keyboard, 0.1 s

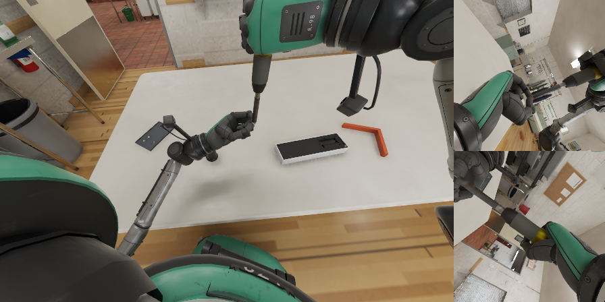R 39 86 327, -24 11 97, -97 7 -24, 0, tips 36 65 102, 20 35 71, 5 34 70, -9 31 66, -22 30 63. L 58 262 264, 85 -36 -38, -42 -1 -91, 0, tips 17 -38 106, 19 -51 108, 6 -43 70, -10 -41 62, -21 -39 56. Base. Head 20 46. Camera 498, -4 81 58, 100 5 0

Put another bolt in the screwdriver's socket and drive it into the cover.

L> ring 0 0 1 little 0 0 1
